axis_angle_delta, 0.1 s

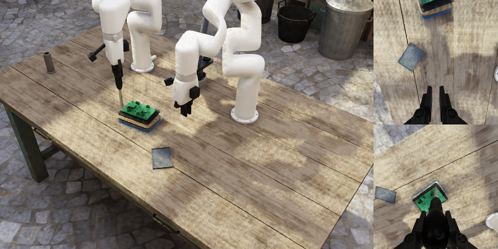R 439 -75 1032, 1 0 -100, -42 -91 0, 34. L 401 259 970, 0 -1 -100, -100 9 0, 13. Camera 1282 988 1878, -59 -48 -65, -63 77 0

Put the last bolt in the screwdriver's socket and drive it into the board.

right position: 0.0 0.1 -0.2; rotation: 0.49 -0.85 0.18 0.1; gripper: 1.0
left position: -0.1 0.1 0.0; rotation: 0.93 0.16 0.34 0.4
